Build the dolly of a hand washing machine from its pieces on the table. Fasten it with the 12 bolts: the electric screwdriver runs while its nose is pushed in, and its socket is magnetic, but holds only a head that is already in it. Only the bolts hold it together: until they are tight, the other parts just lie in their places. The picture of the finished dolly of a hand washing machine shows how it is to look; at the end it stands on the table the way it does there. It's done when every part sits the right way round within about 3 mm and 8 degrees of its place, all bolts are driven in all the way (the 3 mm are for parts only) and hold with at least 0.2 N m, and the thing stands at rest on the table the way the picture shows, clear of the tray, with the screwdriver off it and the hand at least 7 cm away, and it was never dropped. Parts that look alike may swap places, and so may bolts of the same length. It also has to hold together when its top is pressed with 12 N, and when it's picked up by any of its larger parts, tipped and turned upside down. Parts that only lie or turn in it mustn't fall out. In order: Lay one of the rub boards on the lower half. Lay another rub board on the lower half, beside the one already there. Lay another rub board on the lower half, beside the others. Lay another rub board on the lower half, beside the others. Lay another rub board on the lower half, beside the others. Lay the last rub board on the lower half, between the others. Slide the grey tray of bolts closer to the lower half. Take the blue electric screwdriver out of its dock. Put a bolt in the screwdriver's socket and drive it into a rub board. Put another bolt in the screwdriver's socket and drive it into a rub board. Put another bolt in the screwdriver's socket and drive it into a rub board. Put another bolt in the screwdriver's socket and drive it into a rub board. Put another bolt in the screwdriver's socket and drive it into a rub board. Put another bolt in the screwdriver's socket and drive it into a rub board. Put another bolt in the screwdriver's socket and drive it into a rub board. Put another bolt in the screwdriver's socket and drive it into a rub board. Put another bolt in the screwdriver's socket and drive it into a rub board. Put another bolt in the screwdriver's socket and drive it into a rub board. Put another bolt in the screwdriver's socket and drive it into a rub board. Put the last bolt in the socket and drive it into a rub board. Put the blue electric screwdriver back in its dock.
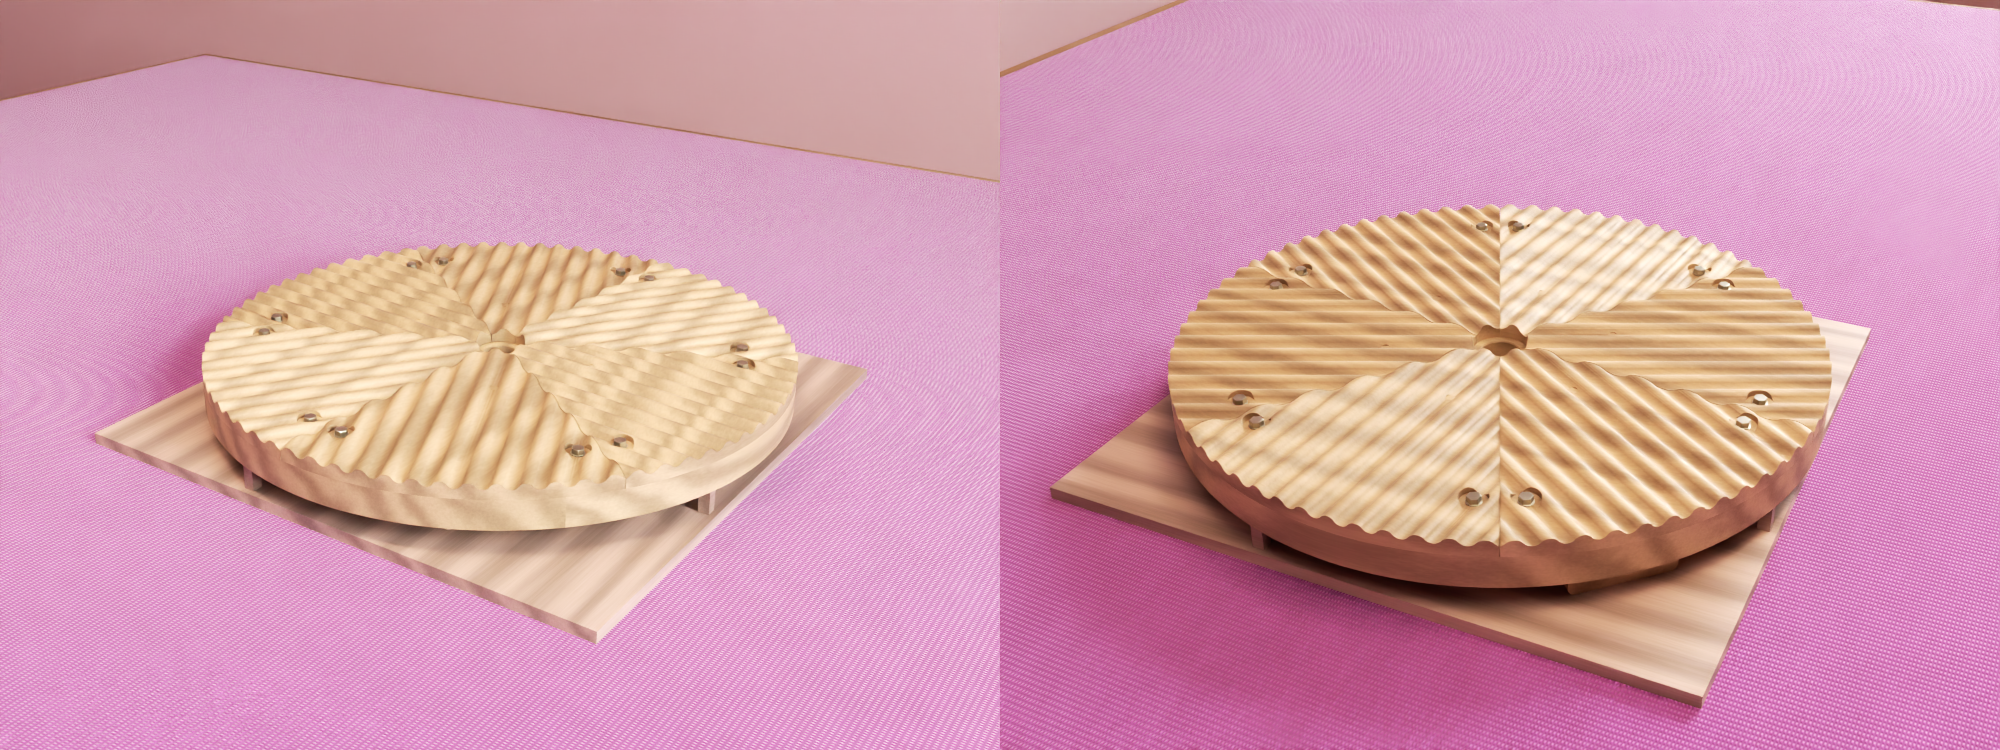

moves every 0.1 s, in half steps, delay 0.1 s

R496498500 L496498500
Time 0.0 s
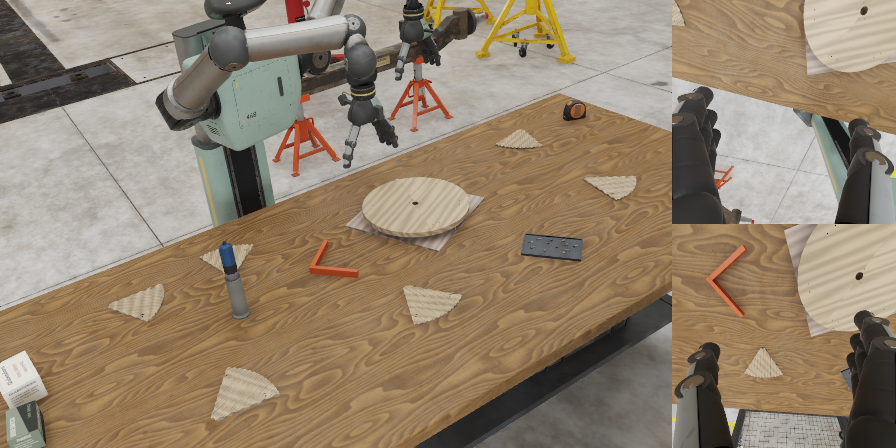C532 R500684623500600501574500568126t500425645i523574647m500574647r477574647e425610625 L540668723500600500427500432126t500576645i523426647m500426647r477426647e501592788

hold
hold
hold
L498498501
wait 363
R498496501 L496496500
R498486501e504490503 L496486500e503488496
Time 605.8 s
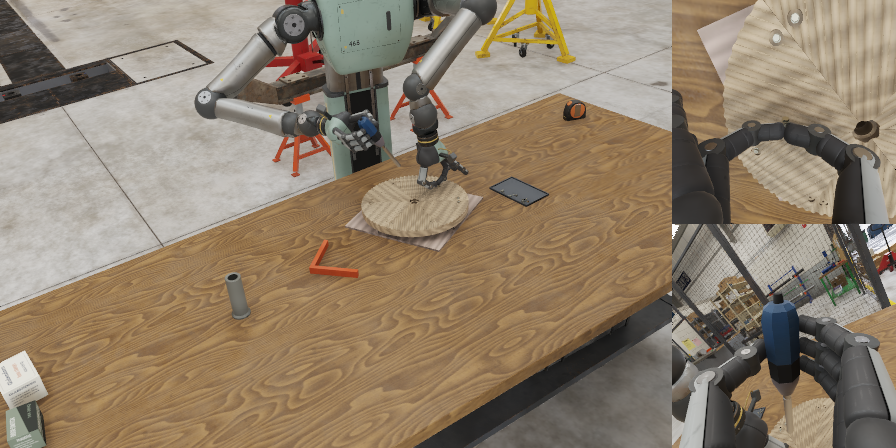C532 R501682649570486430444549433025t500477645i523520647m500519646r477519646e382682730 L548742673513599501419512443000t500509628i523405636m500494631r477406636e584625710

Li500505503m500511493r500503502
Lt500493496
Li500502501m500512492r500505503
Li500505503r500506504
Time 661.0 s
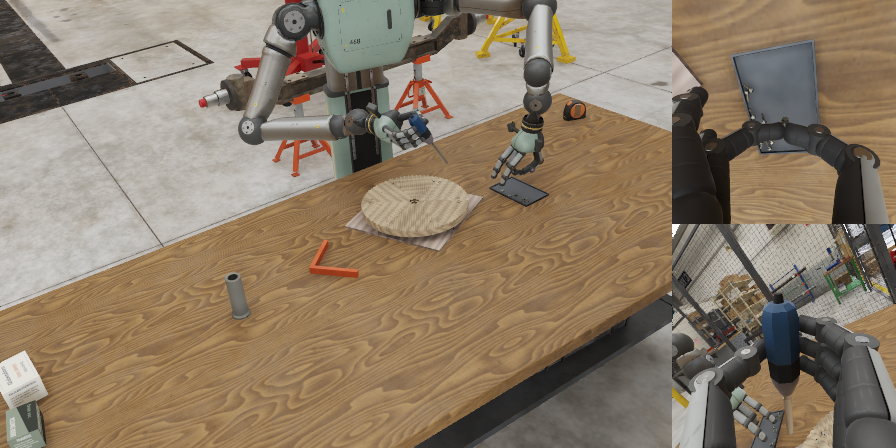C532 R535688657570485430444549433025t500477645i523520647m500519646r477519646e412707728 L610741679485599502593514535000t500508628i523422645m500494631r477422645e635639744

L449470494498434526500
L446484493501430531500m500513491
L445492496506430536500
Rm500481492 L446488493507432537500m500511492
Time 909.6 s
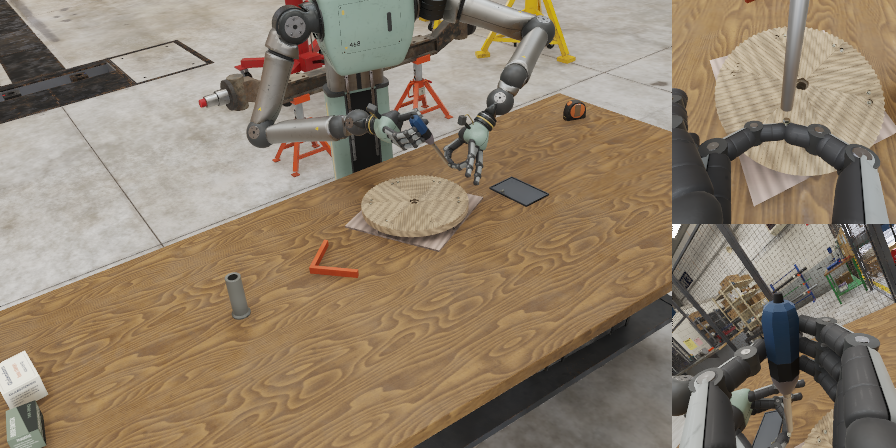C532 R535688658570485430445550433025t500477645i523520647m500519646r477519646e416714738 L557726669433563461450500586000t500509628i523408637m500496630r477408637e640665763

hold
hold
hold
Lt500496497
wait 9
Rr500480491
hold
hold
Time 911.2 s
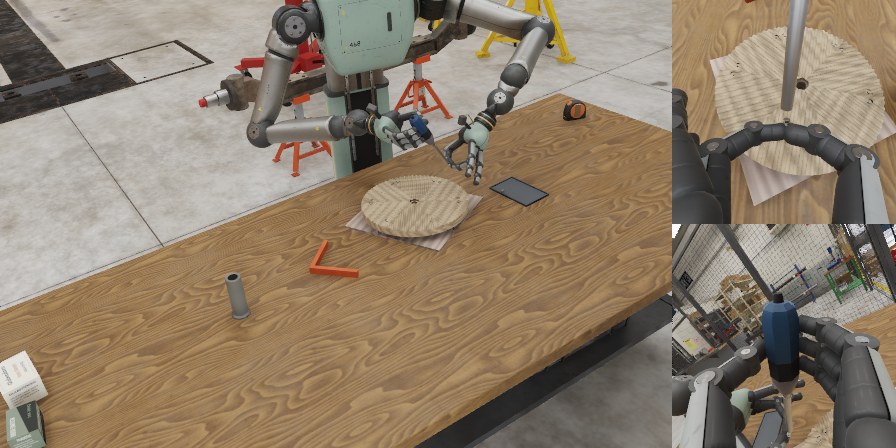C532 R535688658570485430445550433025t500477645i523520647m500519646r477519646e416714738 L557726669433563461450500586000t500508628i523408637m500496630r477408637e640665763

Rr500480492
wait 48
Rr500481492
hold
hold
hold
hold
hold
hold
hold
hold
hold
hold
hold
hold
hold
hold
hold
hold
hold
hold
hold
hold
hold
hold
hold
hold
hold
Rm500481492
hold
hold
hold
hold
hold
hold
hold
Rr500481493
hold
hold
hold
hold
hold
hold
hold
hold
hold
hold
hold
hold
hold
hold
hold
hold
hold
hold
hold
hold
hold
hold
hold
hold
hold
L496496500
L493494499r500501500
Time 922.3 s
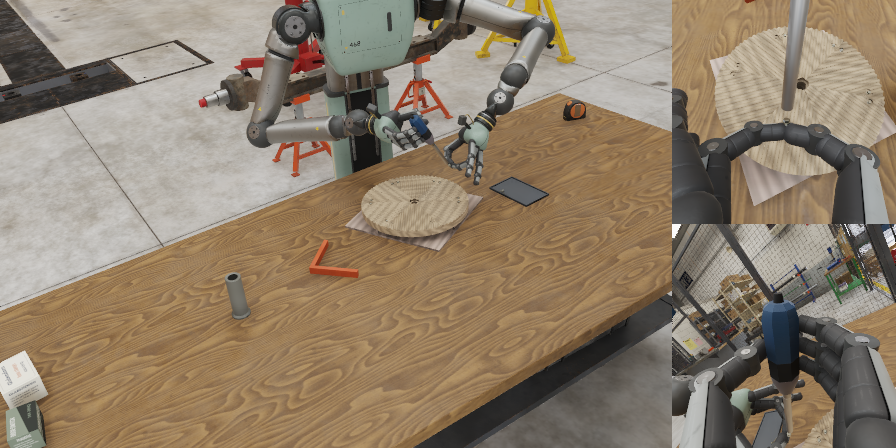C532 R535688658570485430445550433025t500477645i523520647m500519646r477519646e416714738 L557726669433563461450500586000t500508628i523408637m500496630r477408637e640665763

L492490498i500501501r500502501
L494488497i500502501
L495488498r500501501
L495488498i500502501r500502501
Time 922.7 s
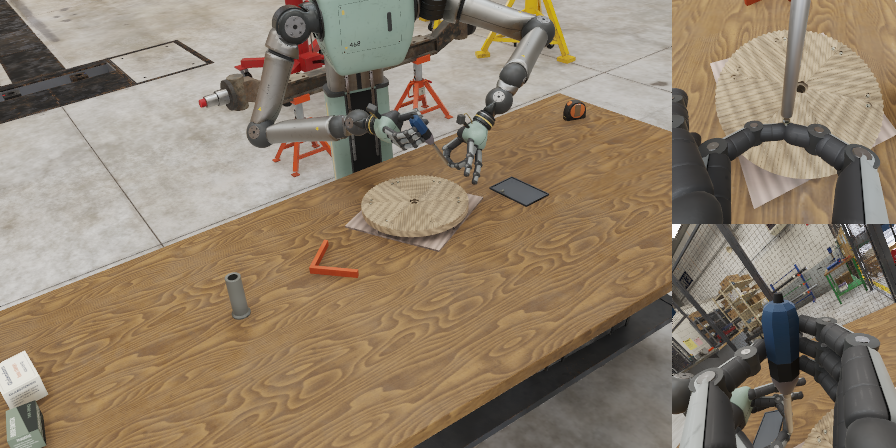C532 R535688658570485430445550433025t500477645i523520647m500519646r477519646e416714738 L556724668433563461450500586000t500508628i523409638m500496630r477409638e640664762

L493490499i500501501
L493490499i500501501r500502501
L493488499i500502501
L493486499
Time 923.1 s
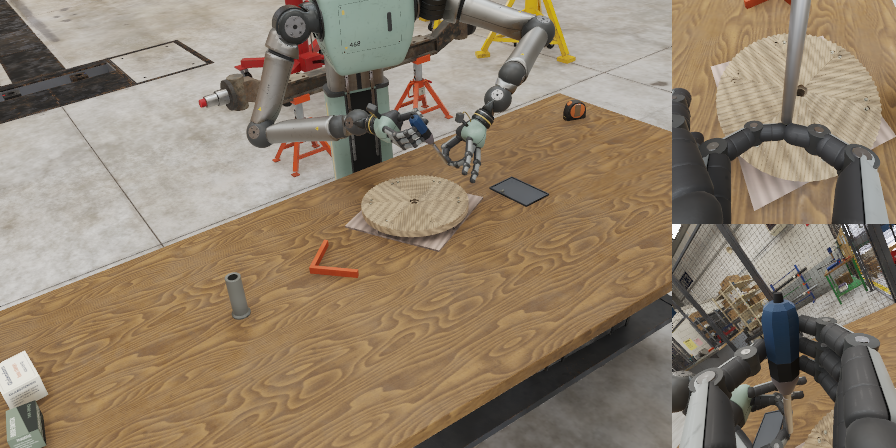C532 R535688658570484430445550433025t500477645i523520647m500519646r477519646e416714738 L555723668433563461450500586000t500508628i523411639m500496630r477411639e640664761

L493486499m500503499r500501501
L492486498
L492486498
hold
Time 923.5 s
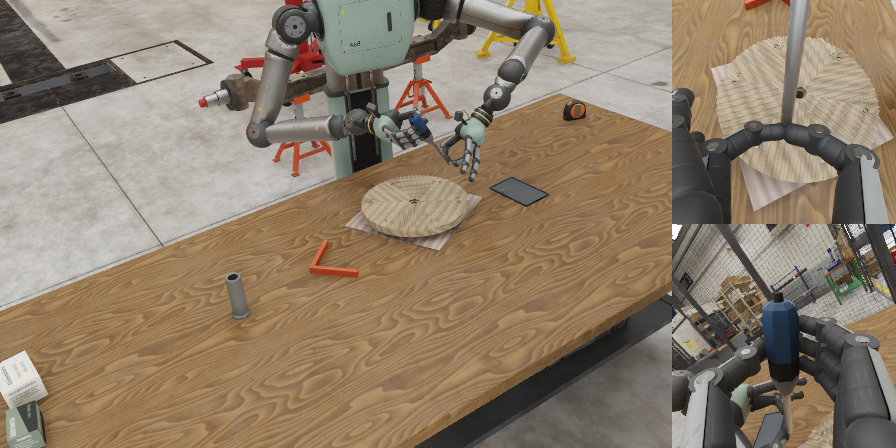C532 R535687658570484430445550433025t500477645i523520647m500519646r477519646e415714737 L555722668433563461450500586000t500509628i523413640m500495631r477412640e640664761

hold
Li500502501m500506497r500502501
L497494499t500497499i500505503m500508495r500504502
L501502502i500506503r500506503
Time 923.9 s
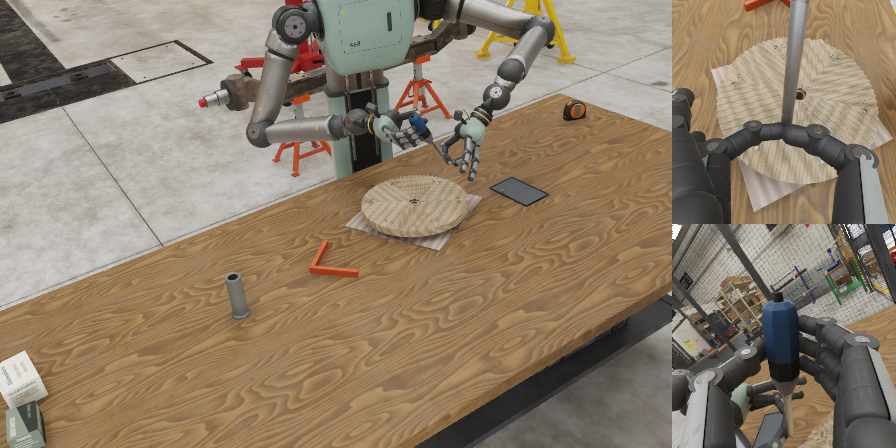C532 R535687658570484430444550433025t500477645i523520647m500519646r477519646e415714737 L555721667433563461450500586000t500507627i523413640m500495631r477413640e640664761

L501502502i500506503r500506503
Li500505503r500505503
L498496501i500504502r500504502
hold
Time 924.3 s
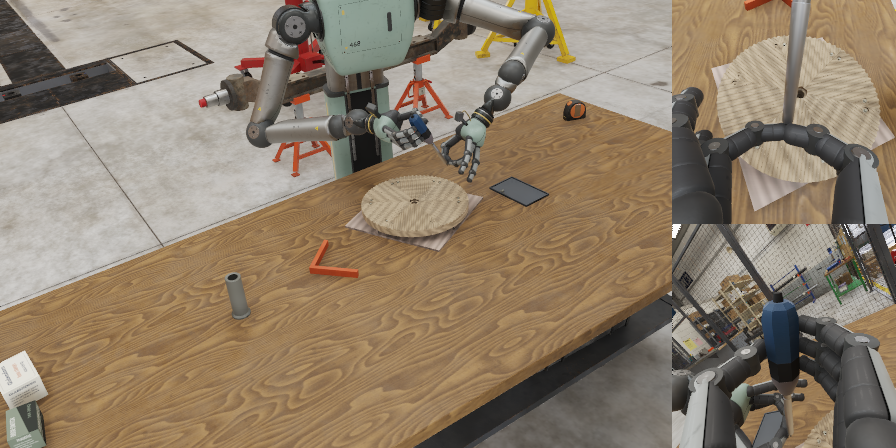C532 R535688658570484430444549433025t500477645i523520647m500519646r477519646e415714737 L555722668433563461450500587000t500508628i523419644m500497630r477419644e640664761

Lr500502501
hold
hold
hold
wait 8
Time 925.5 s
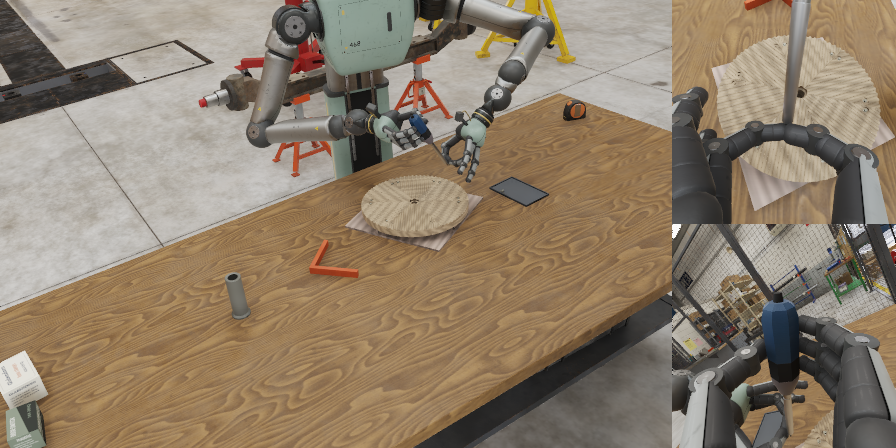C532 R535688658570484430444550433025t500477645i523520647m500519646r477519646e415714737 L555722668433563461450500586000t500508628i523422645m500497630r477422645e640664761

hold
hold
hold
hold
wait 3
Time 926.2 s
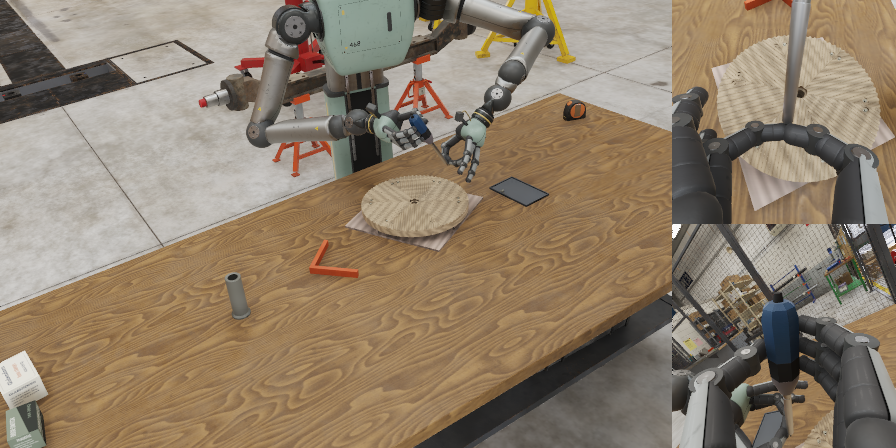C532 R535688658570484430444550433025t500477645i523520647m500519646r477519646e415714737 L555722668433563461450500586000t500508628i523422645m500497630r477422645e640664761

hold
hold
hold
hold
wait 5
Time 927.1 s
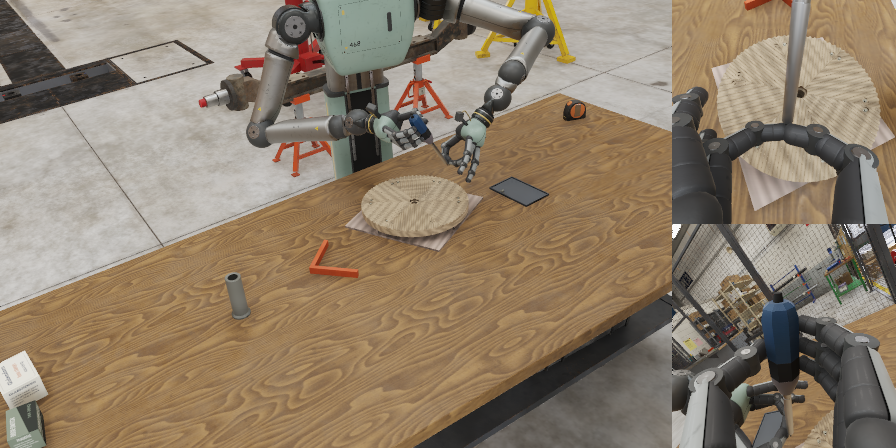C532 R535688658570484430444550433025t500477645i523520647m500519646r477519646e415714737 L555722668433563461450500586000t500508628i523422645m500497630r477422645e640664761

hold
hold
hold
hold
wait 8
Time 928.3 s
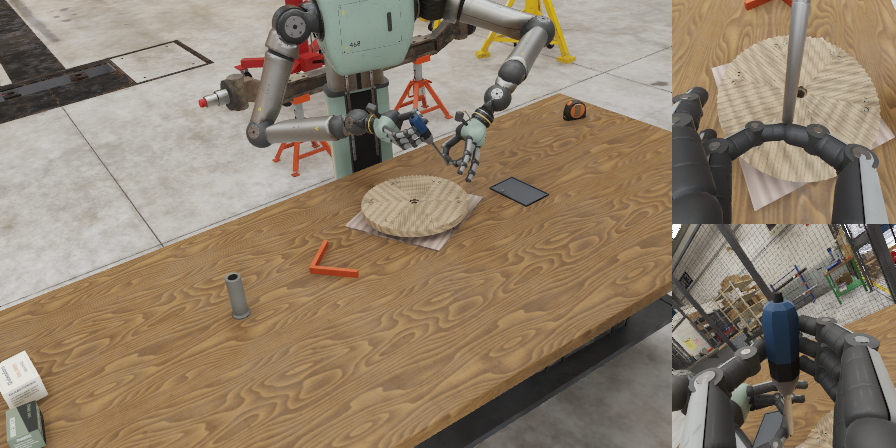C532 R535688658570484430444550433025t500477645i523520647m500519646r477519646e415714737 L555722668433563461450500586000t500508628i523422645m500497630r477422645e640664761

hold
hold
hold
hold
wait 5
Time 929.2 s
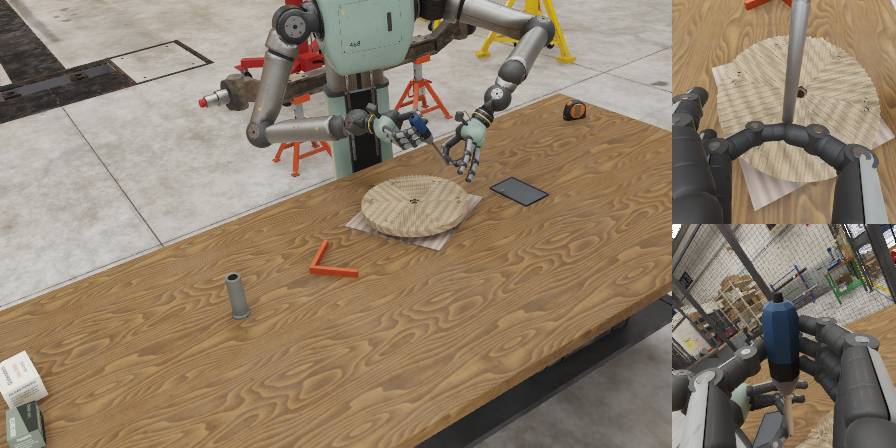C532 R535688658570484430444550433025t500477645i523520647m500519646r477519646e415714737 L555722668433563461450500586000t500508628i523422645m500497630r477422645e640664761

hold
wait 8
Li500498499m500505496r500498499
L498498501t500501499i500489494m500500498r500488494
L499502503t500504501i500483490m500494500r500482489
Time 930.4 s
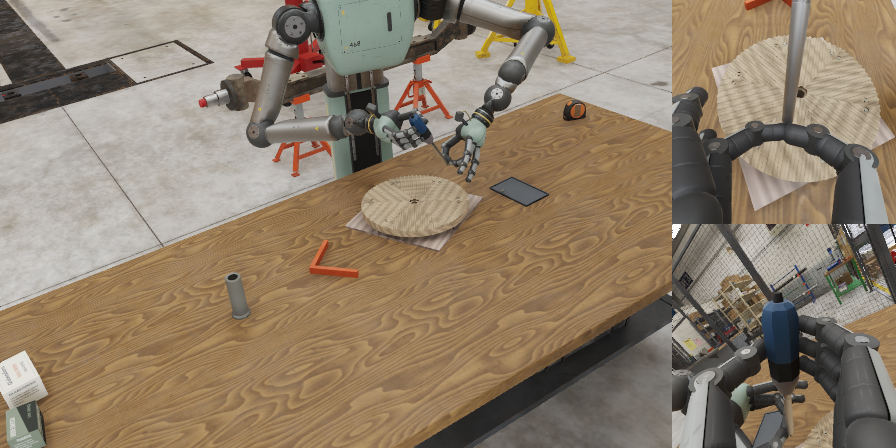C532 R535688658570484430444550433025t500477645i523520647m500519646r477519646e415714737 L555722668433563461450500586000t500508628i523421644m500497630r477421645e640664761

L502506504t500506501i500481488m500492500r500484490
L506510506i500484489r500488491
Rm500481493 L508514507t500505501r500490492
R496494500 L514514508t500502501
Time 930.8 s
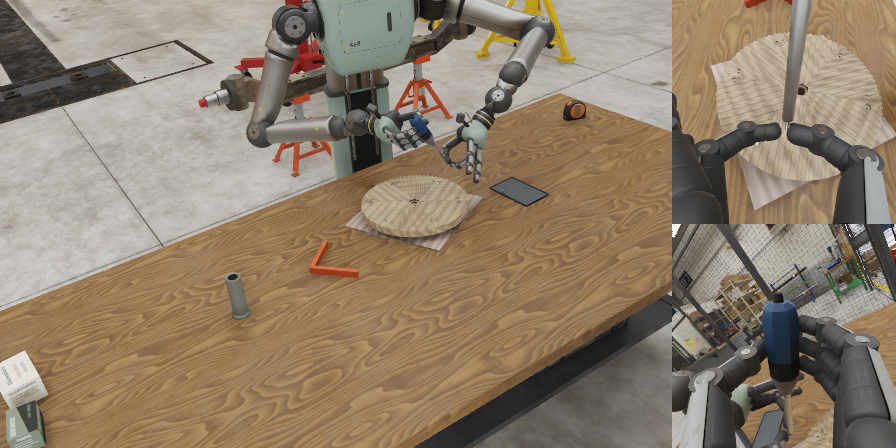C532 R535688658570485430444550433025t500477645i523520647m500519646r477519646e416714738 L556724668433563461450500587005t500512629i523400631m500489630r477403633e640665762

R490490499 L524506510
R485484497 L542502514498504496500r500499499
R477478496 L564500517492512490500
R469480489497496504500 L567504518484526479500
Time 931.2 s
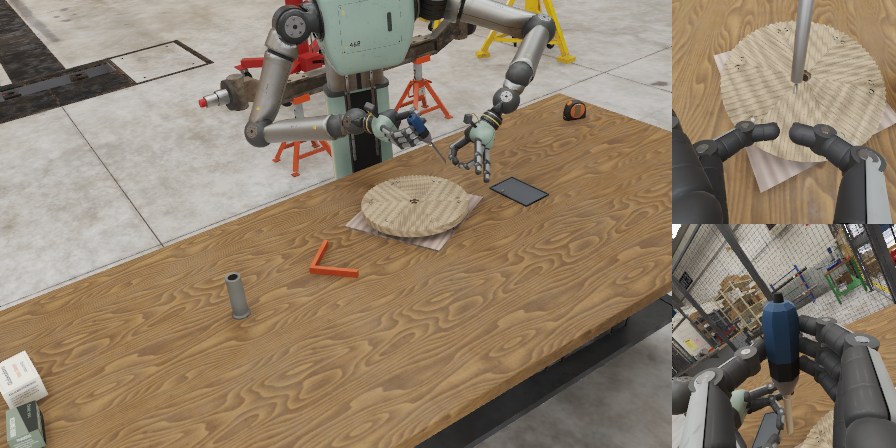C532 R533686657570485430445550433025t500477645i523520647m500519646r477519646e414713737 L564726670433564462452502588008t500514629i523397629m500489630r477398629e641664765

R461488478492490511500 L553510514475544466500e506466490
R457498471487484518500 L537512509468556458500
R458506466485480519500 L527510508468560458500
R460510465484476520500 L527510508469564460500
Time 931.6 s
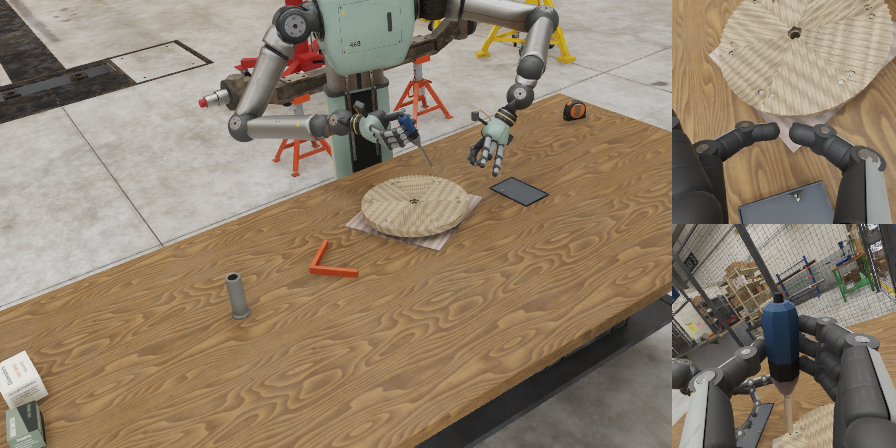C532 R525685652577488438446540426025t500477645i523520647m500519646r477519646e403705732 L575729673439573470487529595008t500514629i523397629m500489630r477398629e643657765

R463510466481476519500 L528512510473566463500
R466512466481476519500 L528512510475566466500
R466512466481476519500 L527512508476570468500
R466510466480478518500 L529512507477570470500e483468457
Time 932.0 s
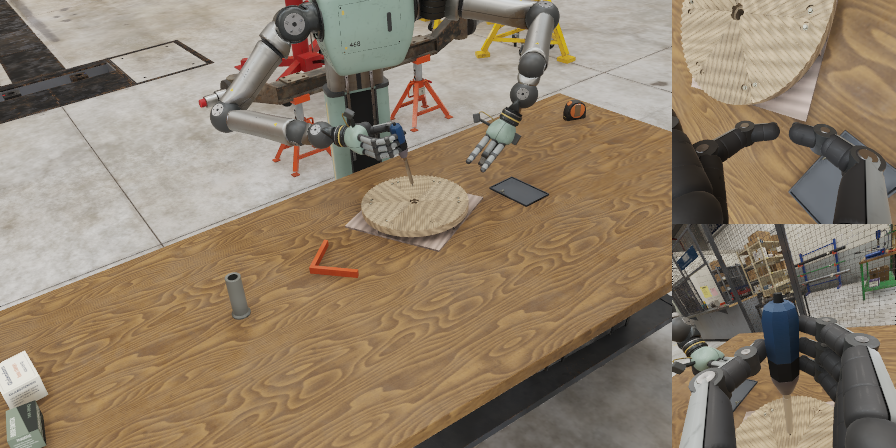C532 R518688645589493454457521412025t500477645i523520647m500519646r477519646e393692724 L582732675448583482543544579008t500514629i523397629m500488630r477398629e641652758

R468512467481478515500 L529512507477572471500
R471514472483480514500 L530512509481574474500
R477520478486484512500 L528514510485574476500
R482522485489486508500 L528512510486576478500
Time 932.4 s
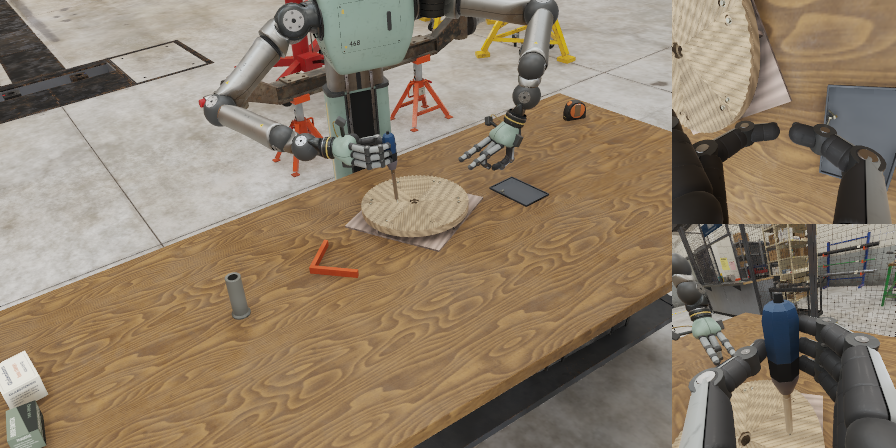C532 R511692638595498469470504405025t500477645i523520647m500519646r477519646e391684718 L588735676459591494584540536008t500514629i523397629m500488630r477398629e638646750

R489526492493492504500 L528512510488576482500
R495528498496496502500 L528514510490576485500e468474454
R499526503e508506493 L525518509493572488500
R501522502 L522530506495560491500e468494458
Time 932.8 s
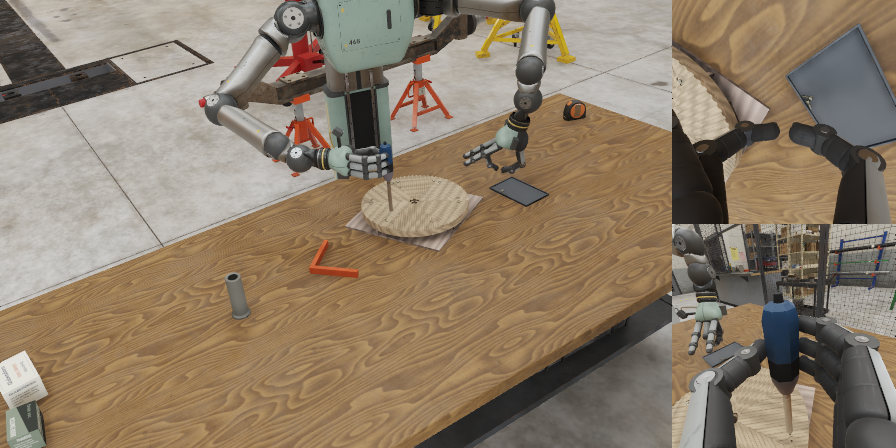C532 R509698636597500475475499403025t500477645i523520647m500519646r477519646e392682716 L595738678471595506594530481008t500514629i523397629m500488630r477398629e633641742

R501522502 L515548506499538494500
R500506500 L507546501498518496500
R501512506 L501544506
R500506504 L500526504
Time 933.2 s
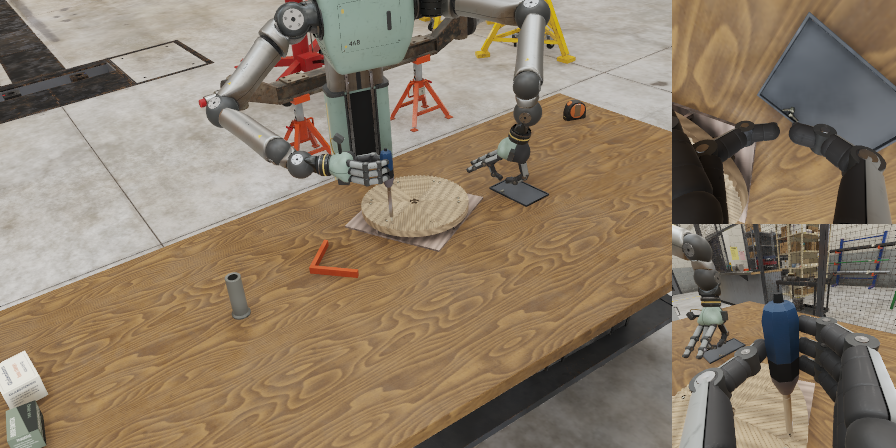C532 R509703636597500475475499403025t500477645i523520647m500519646r477519646e393684716 L598748679476596512587526457008t500514629i523397629m500488630r477398629e628643736

hold
hold
hold
hold
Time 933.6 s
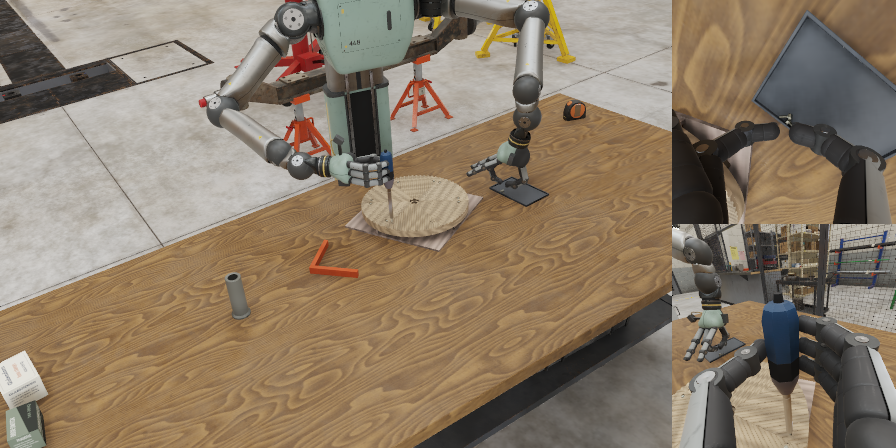C532 R509704636597500475475499403025t500477645i523520647m500519646r477519646e393684716 L598751679477597511587526458008t500514629i523397629m500488630r477398629e627645735

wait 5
Ri500482493
hold
hold
hold
hold
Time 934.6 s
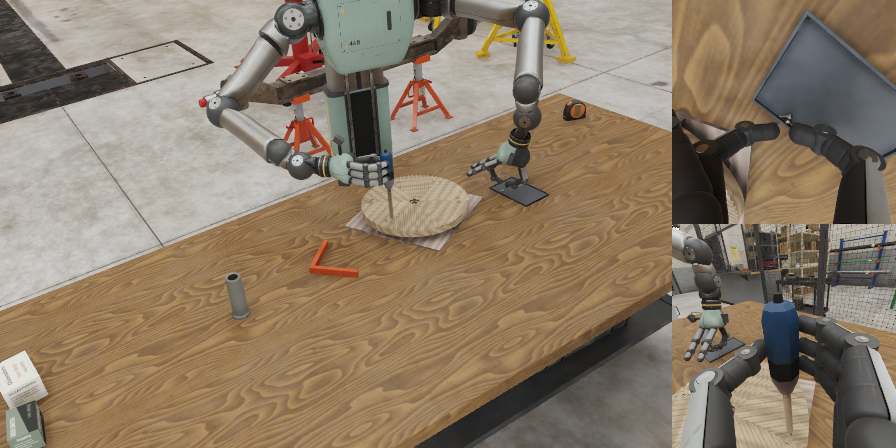C532 R509704636597500475475499403025t500477645i523520647m500519646r477519646e393684716 L598751679477597511587526458008t500514629i523397629m500488630r477398629e627645735

hold
hold
hold
hold
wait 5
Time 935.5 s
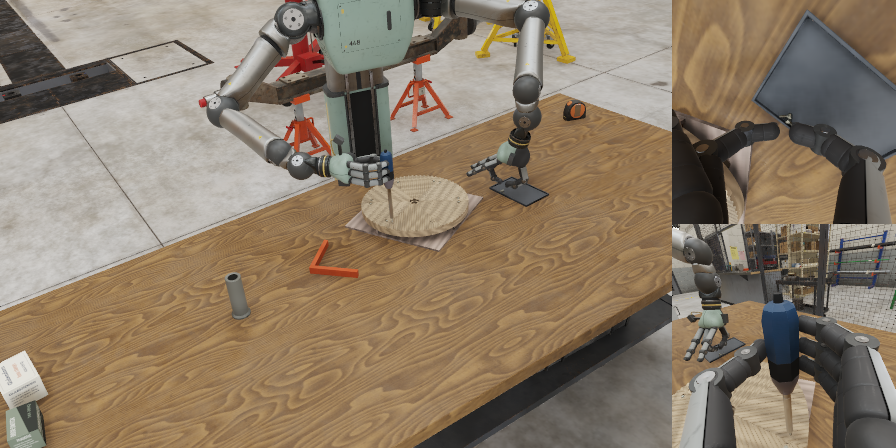C532 R509704636597500475475499403025t500477645i523520647m500519646r477519646e393684716 L598751679477597511587526458008t500514629i523397629m500488630r477398629e627645735

hold
hold
hold
hold
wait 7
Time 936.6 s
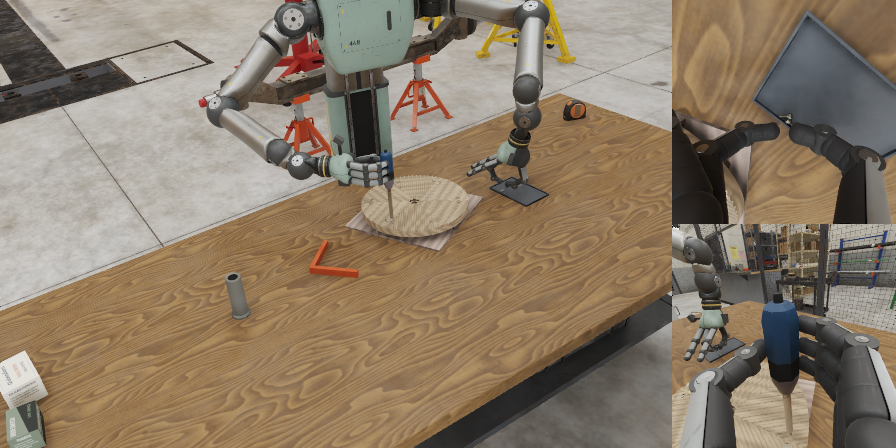C532 R509704636597500475475499403025t500477645i523520647m500519646r477519646e393684716 L598751679477597511587526458008t500514629i523397629m500488630r477398629e627645735

hold
R501498502
R503502501
R504504500
hold
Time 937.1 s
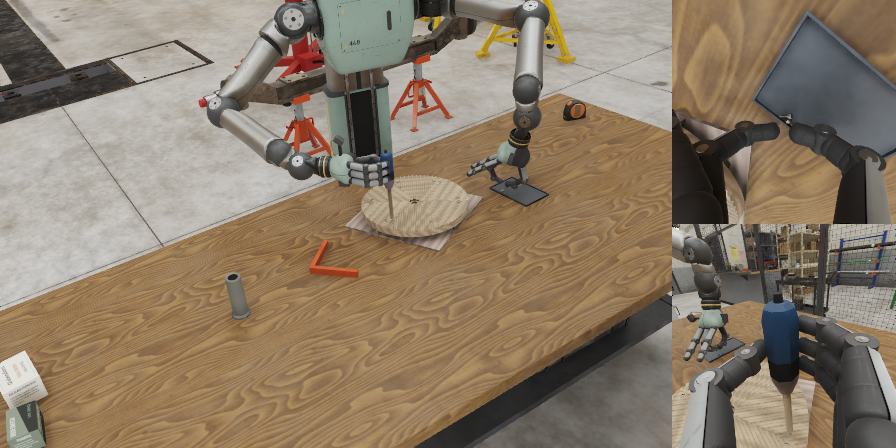C532 R510704636597500475475499403025t500477645i523520647m500519646r477519646e394684716 L598751679477597511587526458008t500514629i523397629m500488630r477398629e627645735

hold
hold
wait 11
R498500501
R498506501
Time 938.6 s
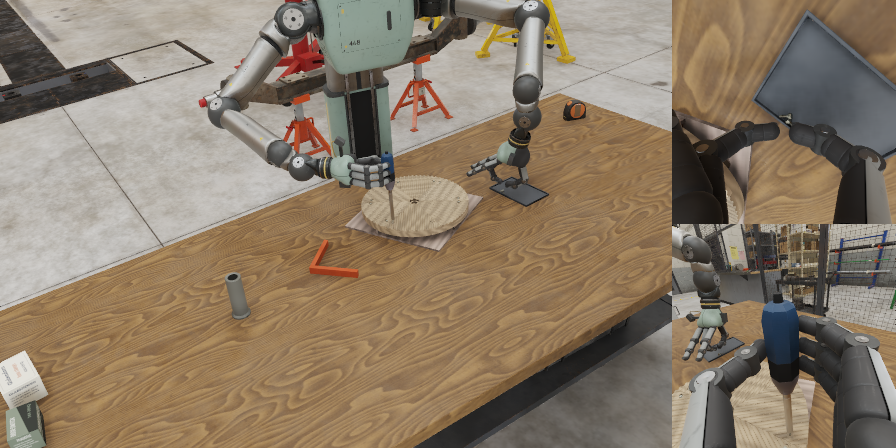C532 R510705636597500475475499403025t500477645i523520647m500519646r477519646e394685716 L598751679477597511587526458008t500514629i523397629m500488630r477398629e627645735

R499508503
hold
R501506502
R501506502
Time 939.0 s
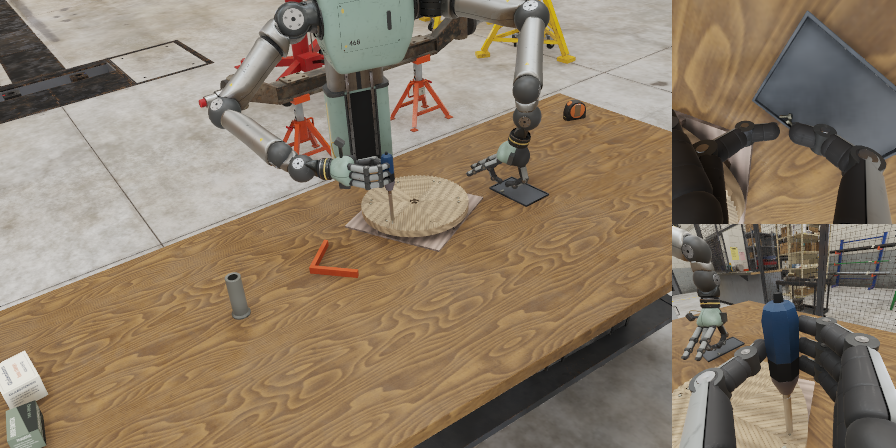C532 R510705636597499475475499403025t500477645i523520647m500519646r477519646e394685716 L598751679477597511587526458008t500514629i523397629m500488630r477398629e627644735

hold
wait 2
R499500503
R499492503
R501488502
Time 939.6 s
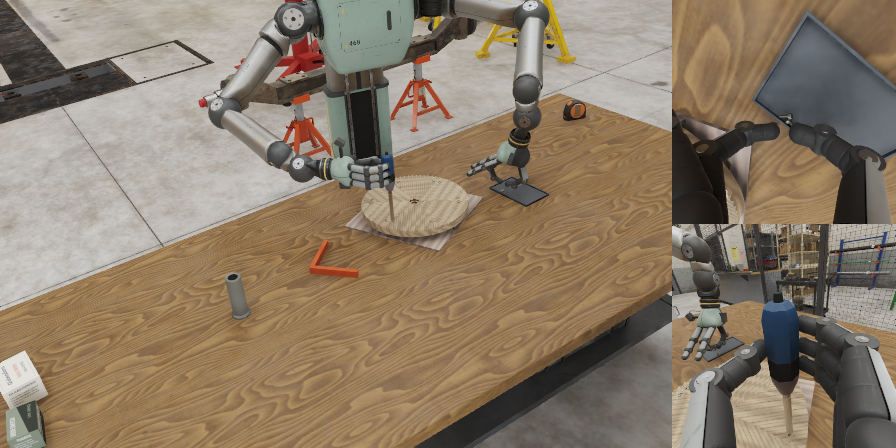C532 R510705636597499475475499403025t500477645i523520647m500519646r477519646e394685715 L598751679477597511587526458008t500514629i523397629m500488630r477398629e627645735

hold
R500492504
hold
hold
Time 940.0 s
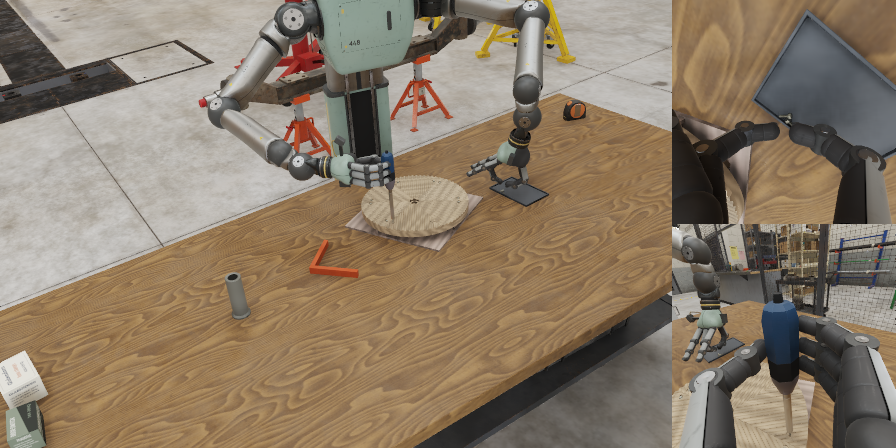C532 R510704636597500475475499403025t500477645i523520647m500519646r477519646e394685716 L598751679477597511587526458008t500514629i523397629m500488630r477398629e627645735

hold
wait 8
R499498503
R499500503
R499502503
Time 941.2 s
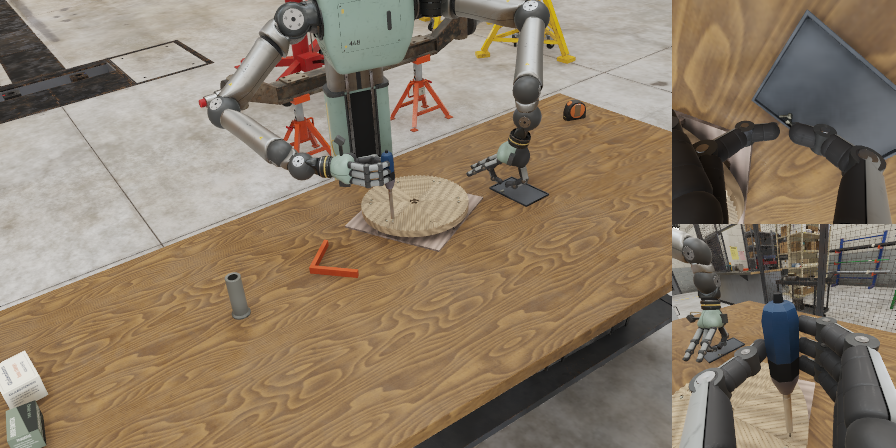C532 R510704636597500475475499403025t500477645i523520647m500519646r477519646e394685716 L598751679477597511587526458008t500514629i523397629m500488630r477398629e627645735

hold
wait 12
R499498503
R499504503
R499510503
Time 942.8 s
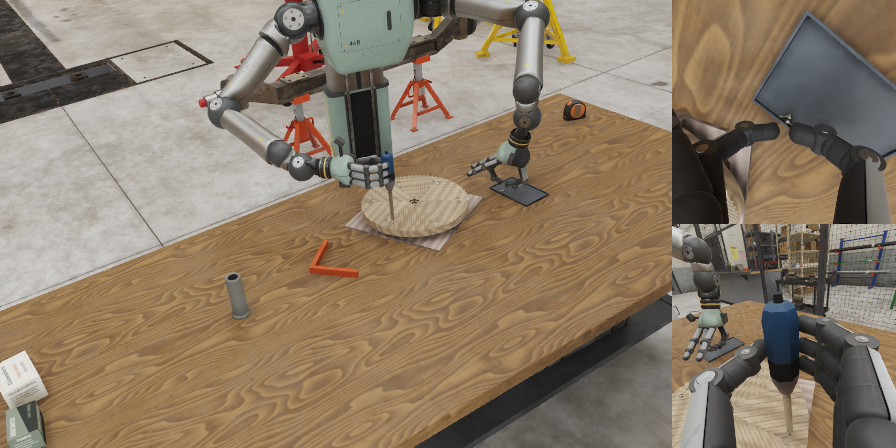C532 R510704636597500475475499403025t500477645i523520647m500519646r477519646e394685716 L598751679477597511587526458008t500514629i523397629m500488630r477398629e627645735

hold
R501500502
hold
hold
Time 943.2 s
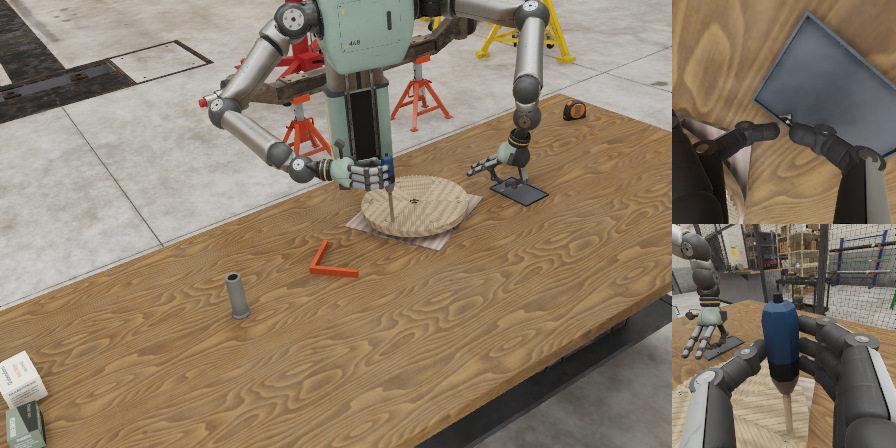C532 R510706636597500475475499403025t500477645i523520647m500519646r477519646e394685716 L598751679477597511587526458008t500514629i523397629m500488630r477398629e627645735

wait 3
R499502503501500502500
R499506503500500504500
R501506502500500504500
hold
R499504503
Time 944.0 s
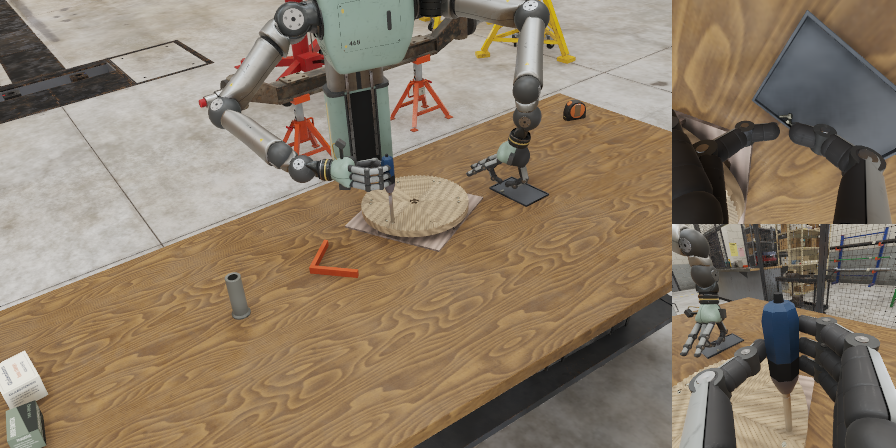C532 R510707636597501475475499403025t500477645i523520647m500519646r477519646e394685715 L598751679477597511587526458008t500514629i523397629m500488630r477398629e627644735

hold
Re503512501
R499508503i500483494
R499510503
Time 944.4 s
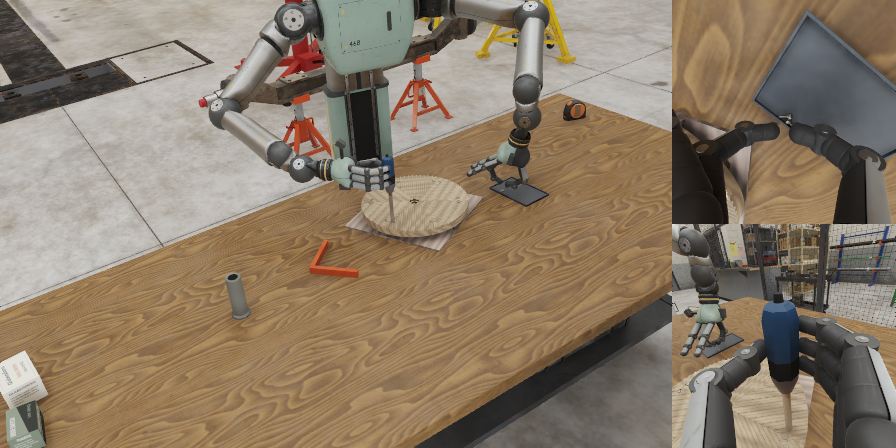C532 R510707636597501475475499403025t500477645i523520647m500519646r477519646e394686716 L598751679477597511587526458008t500514629i523397629m500488630r477398629e627645735

hold
R499510503
R499512503
hold
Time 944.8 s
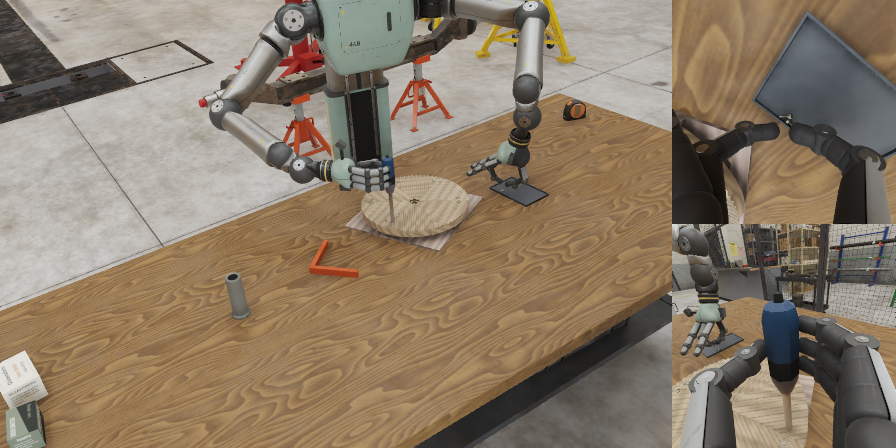C532 R510707636597501475475499403025t500477645i523520647m500519646r477519646e395687716 L598751679477597511587526458008t500514629i523397629m500488630r477398629e627645735

R497510504
R497512504
hold
hold
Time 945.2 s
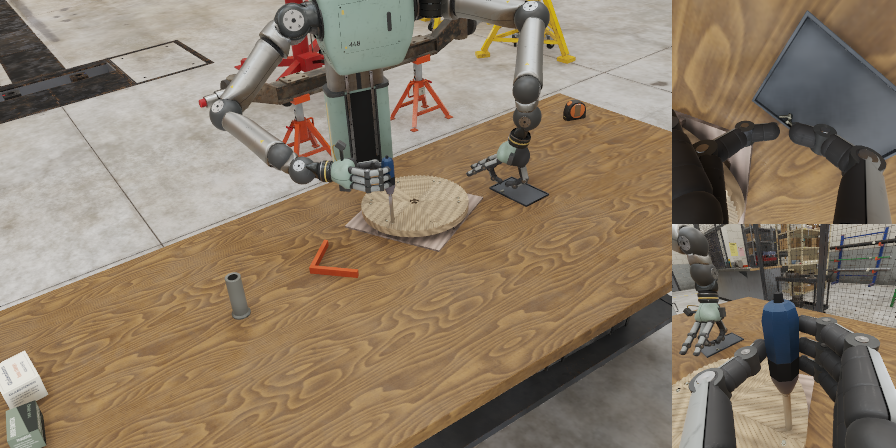C532 R510708636597501475475499403025t500477645i523520647m500519646r477519646e395687716 L598751679477597511587526458008t500514629i523397629m500488630r477398629e627645735

R499512503
hold
hold
hold
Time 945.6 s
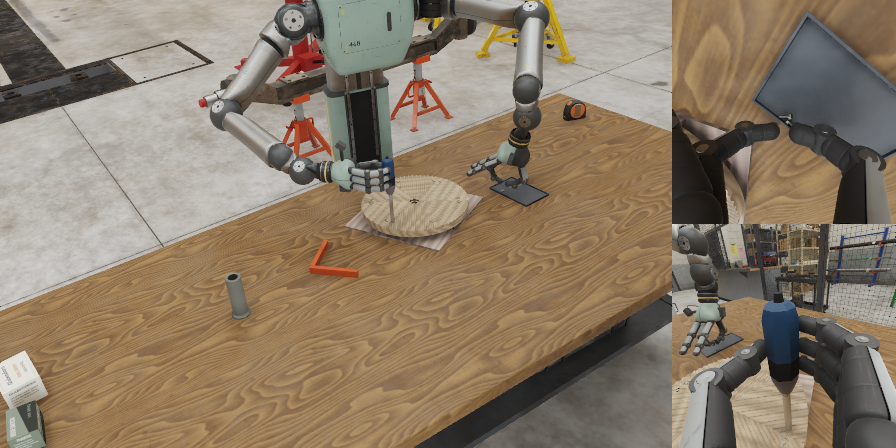C532 R510708636597501475475499403025t500477645i523520647m500519646r477519646e395687716 L598751679477597511587526458008t500514629i523397629m500488630r477398629e627645735

R499512503
hold
hold
R497512504
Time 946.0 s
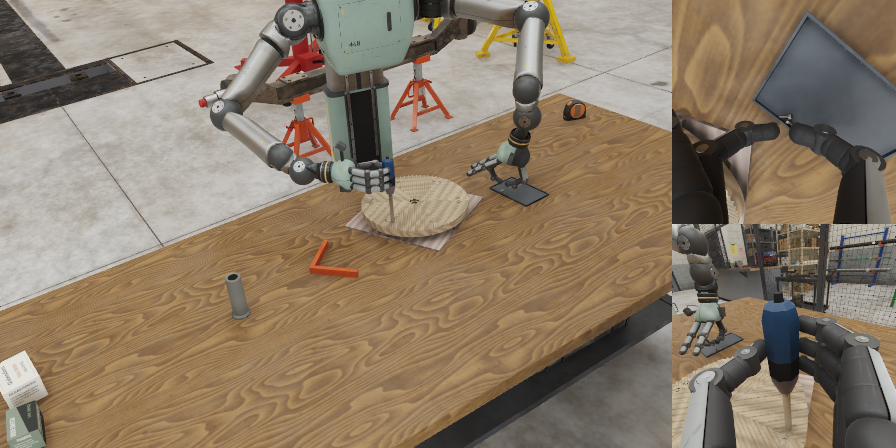C532 R510708636597501475475499403025t500477645i523520647m500519646r477519646e395687716 L598751679477597511587526458008t500514629i523397629m500488630r477398629e627645735

hold
R497514504
hold
hold
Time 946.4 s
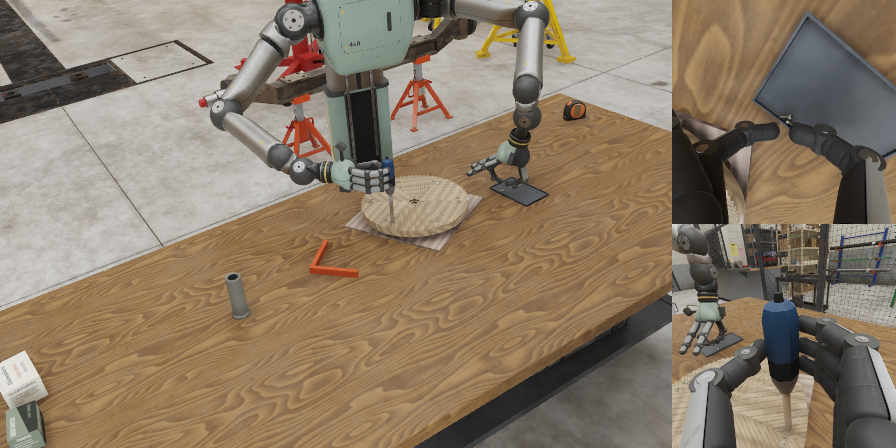C532 R510708636597501475475499403025t500477645i523520647m500519646r477519646e395687716 L598751679477597511587526458008t500514629i523397629m500488630r477398629e627645735

hold
R499512503
hold
hold
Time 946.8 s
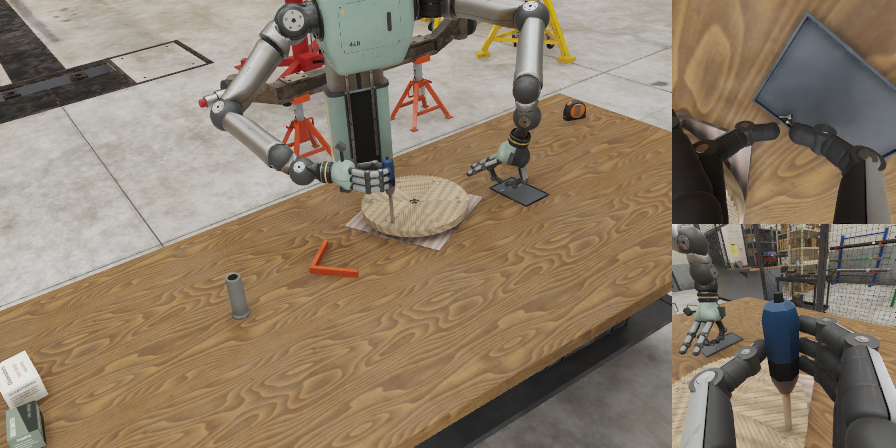C532 R510708636597501475475499403025t500477645i523520647m500519646r477519646e395687716 L598751679477597511587526458008t500514629i523397629m500488630r477398629e627645735

R497514504 L498502501500496500500
L498504501500492500500
L501506502500490500500
L501506502500490500500
